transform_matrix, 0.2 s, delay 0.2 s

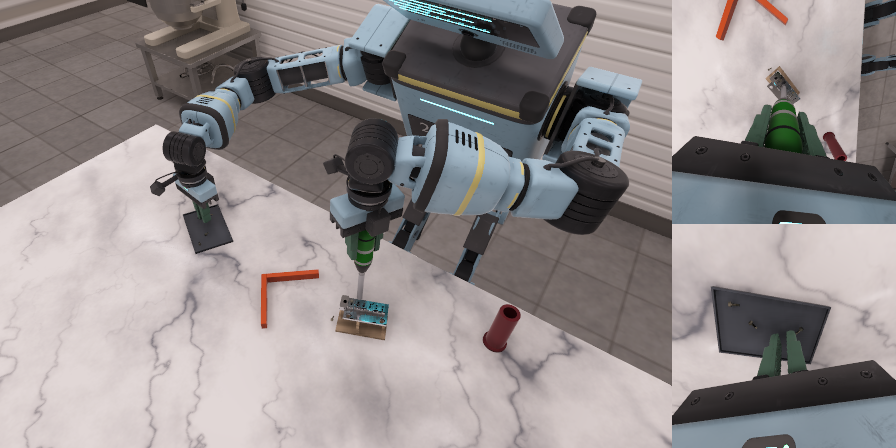R 543 -468 28, 0 0 -100, -11 -99 0, 10. L 552 15 235, -1 -1 -100, -89 46 0, 35. Base. Camera 990 261 798, -58 -40 -71, -58 81 1
right matrix: 0.994 -0.108 0.002 0.543 -0.108 -0.994 -0.001 -0.468 0.002 0.001 -1.000 0.028; gripper: 0.010
left matrix: -0.461 -0.887 -0.010 0.552 -0.887 0.461 -0.011 0.015 0.014 0.003 -1.000 0.235; gripper: 0.035
base: 0.000 0.000 0.000

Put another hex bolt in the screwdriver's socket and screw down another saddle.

right matrix: 0.959 -0.283 0.002 0.516 -0.283 -0.959 -0.003 -0.471 0.003 0.002 -1.000 0.034; gripper: 0.011
left matrix: -0.461 -0.887 -0.010 0.552 -0.887 0.461 -0.011 0.015 0.014 0.004 -1.000 0.236; gripper: 0.000
